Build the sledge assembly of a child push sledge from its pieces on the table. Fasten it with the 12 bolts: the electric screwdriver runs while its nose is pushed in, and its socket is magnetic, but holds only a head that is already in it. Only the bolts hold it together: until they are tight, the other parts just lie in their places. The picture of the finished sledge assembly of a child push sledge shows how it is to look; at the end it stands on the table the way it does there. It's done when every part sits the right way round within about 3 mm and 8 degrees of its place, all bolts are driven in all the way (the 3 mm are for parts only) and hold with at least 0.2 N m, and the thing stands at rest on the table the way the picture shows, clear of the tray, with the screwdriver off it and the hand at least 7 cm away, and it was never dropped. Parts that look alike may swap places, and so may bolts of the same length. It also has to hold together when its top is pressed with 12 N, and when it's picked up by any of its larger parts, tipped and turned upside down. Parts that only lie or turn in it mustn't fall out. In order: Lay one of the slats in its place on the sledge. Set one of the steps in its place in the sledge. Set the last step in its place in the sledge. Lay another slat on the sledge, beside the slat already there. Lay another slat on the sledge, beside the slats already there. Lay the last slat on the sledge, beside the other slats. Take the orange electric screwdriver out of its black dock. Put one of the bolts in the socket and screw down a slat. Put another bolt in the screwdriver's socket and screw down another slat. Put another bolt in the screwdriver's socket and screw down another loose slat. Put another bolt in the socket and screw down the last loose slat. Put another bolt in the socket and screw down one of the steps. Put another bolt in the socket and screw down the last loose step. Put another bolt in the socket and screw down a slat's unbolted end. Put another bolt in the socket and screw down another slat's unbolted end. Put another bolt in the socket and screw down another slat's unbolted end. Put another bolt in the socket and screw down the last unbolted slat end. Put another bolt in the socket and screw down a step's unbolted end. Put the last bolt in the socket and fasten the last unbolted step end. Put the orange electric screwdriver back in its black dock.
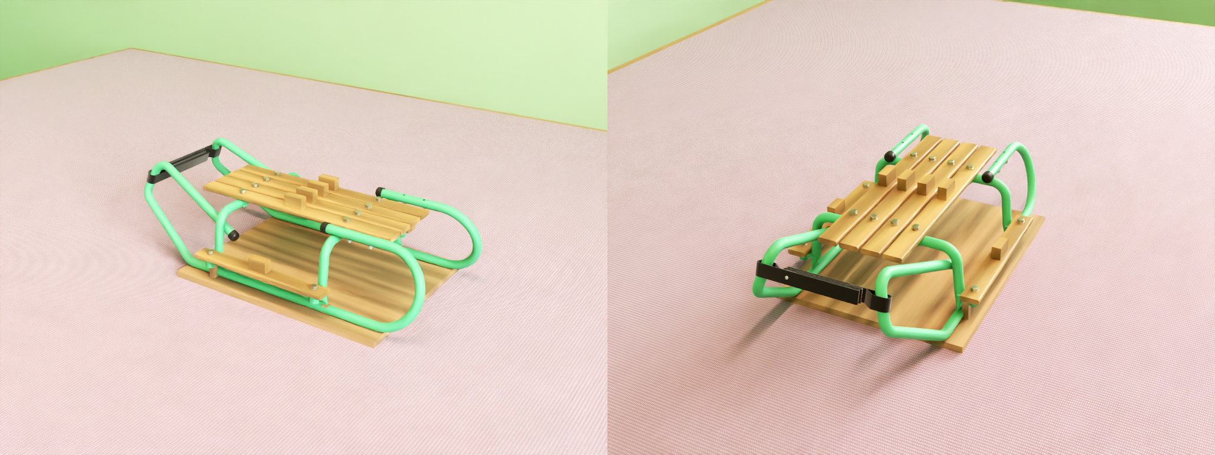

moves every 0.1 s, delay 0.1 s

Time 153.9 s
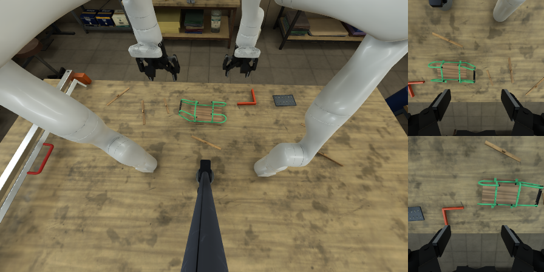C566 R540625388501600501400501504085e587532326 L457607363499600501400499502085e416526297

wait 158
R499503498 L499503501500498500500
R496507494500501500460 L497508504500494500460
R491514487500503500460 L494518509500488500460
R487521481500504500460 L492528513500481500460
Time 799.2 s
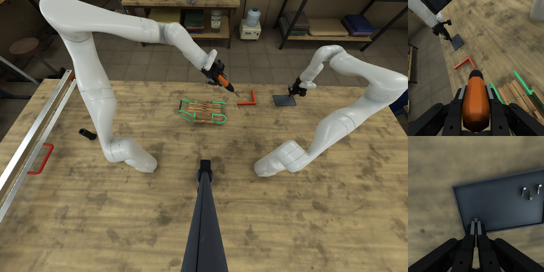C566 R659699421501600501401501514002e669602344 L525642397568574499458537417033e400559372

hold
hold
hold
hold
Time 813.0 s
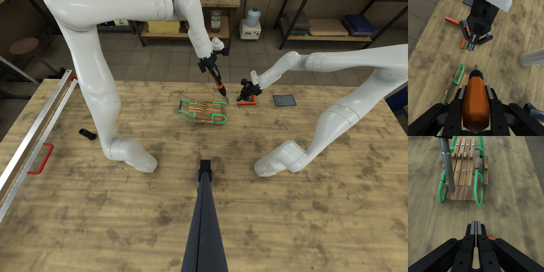C566 R550676393440580495499506600002e653580350 L518633386533593485525475406033e425544357

R452494488496497507500 L492488476510518522500
R451495486496496508500 L492489477511519520500
R455498488497496507500 L493494481510517516500
R464504491497497505500 L494500488508513512500
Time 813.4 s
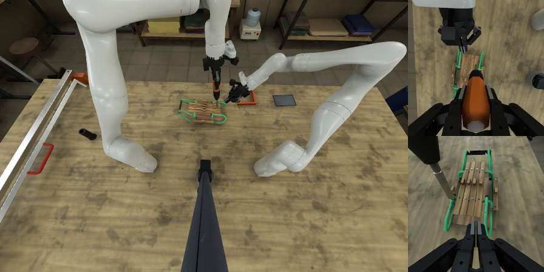C566 R530675388433573487493511599002e647585361 L514630377503600494505494400033e440542349

R476508495498498503500 L496506493505507507500
R487511498499499502500 L499509497503503503500
R495512500 L500507499
R499511500 L501504499
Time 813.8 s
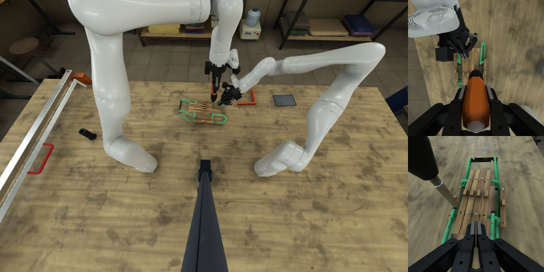C566 R523679386431571484490513599002e643590367 L513633375496600500498500400033e443541347

R501509500
R501506500 L500500500
R501506500
R501507499
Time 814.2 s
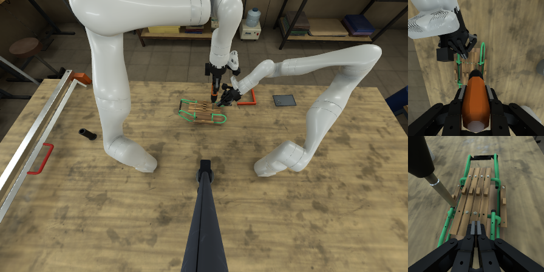C566 R523680386431570485490512599001e644591367 L513634375496600500498500400033e443542347

hold
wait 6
R501507499499500499500
hold
hold
